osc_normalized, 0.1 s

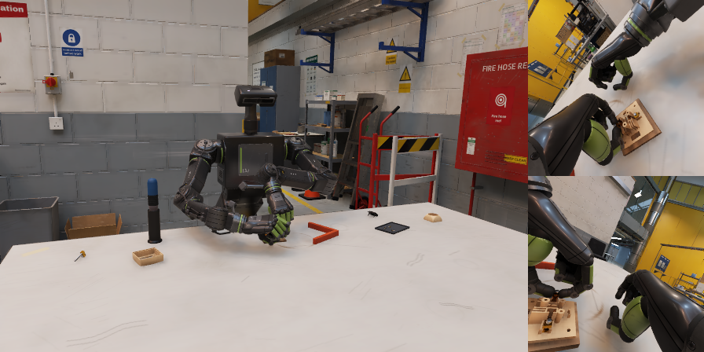R 644 -92 31, 9 66 -74, 47 63 62, 5, tips 18 32 107, 18 62 108, 6 43 74, -10 40 66, -22 39 60. L 544 -64 21, 11 12 -99, -99 8 -10, 0, tips 18 -37 106, 19 -56 107, 7 -44 66, -10 -41 60, -22 -41 54. Base. Camera 1724 -554 468, -92 34 -19, 34 94 1

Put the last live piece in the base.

[0.000, 0.000, 0.000, 0.000, 0.000, 0.000, 0.90, 0.000, 0.000, 0.000, 0.000, 0.000, 0.000, 0.000, 0.000, 0.000, 0.000, 0.000, 0.000, 0.000, 0.000, 0.000, -0.003, 0.001, -0.004, -0.037, -0.008, 0.000, 1.00, 0.000, 0.000, 0.000, 0.000, 0.000, 0.000, 0.000, 0.000, 0.000, 0.000, 0.000, 0.000, 0.000, 0.000, 0.000, 0.000, 0.000, 0.000]
